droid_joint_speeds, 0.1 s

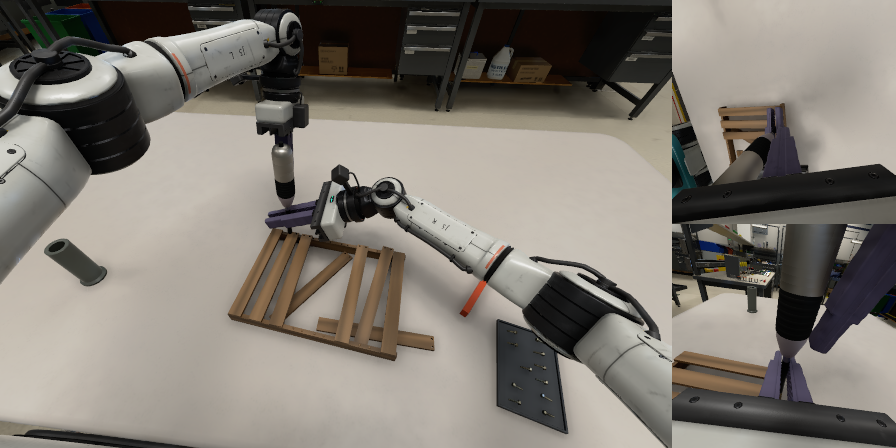R joints 56 6 -68 59 -67 43 -70, 538 190 70, 5 92 -38, 100 -5 0, 10. L joints 96 8 -101 33 -74 103 112, 573 160 141, -26 2 -97, 96 -6 -26, 0. Torso joints 301. Base. Head 6 48. Camera 149 9 508, 66 7 -74, 11 -99 0

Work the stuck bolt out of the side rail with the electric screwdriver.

[0.00, 0.00, 0.00, 0.00, 0.00, 0.00, 0.00, 0.99, 0.00, 0.00, 0.00, 0.00, 0.00, 0.00, 0.00, 1.00, 0.000, 0.000, 0.000, 0.00, 0.00, 0.00]
